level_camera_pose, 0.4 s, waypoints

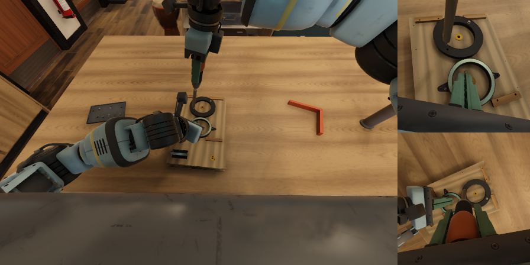R -3 255 348, -11 99 2, 27 1 96, 37. L -12 423 284, 34 74 58, 86 -1 -51, 2. Base. Camera 472, 0 86 51, 100 0 0
R499564337489599502527501596037 L497606321534574558586499449002 B500500500

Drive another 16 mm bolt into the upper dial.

R499564337489599502527501596000 L497607321534575557586500450000
